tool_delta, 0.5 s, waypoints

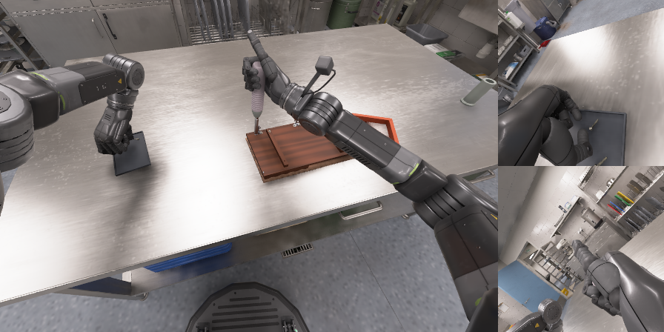R -36 250 447, -100 -6 2, 3 -13 99, 0, tips 65 95 80, 22 34 65, 5 31 60, -11 28 55, -27 36 70. L -374 472 397, -4 100 2, 47 0 88, 6, tips 18 -32 107, 18 -62 108, 6 -43 74, -10 -40 66, -21 -39 60. Base. Camera 488, 1 82 58, 100 -1 0

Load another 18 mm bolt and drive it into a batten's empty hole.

R494500500500501501500t498501500i500502496m500505497r499503496l500501496 L508500504500500500501t500499500i500500500m500500500r500499499l500500500 B500500500
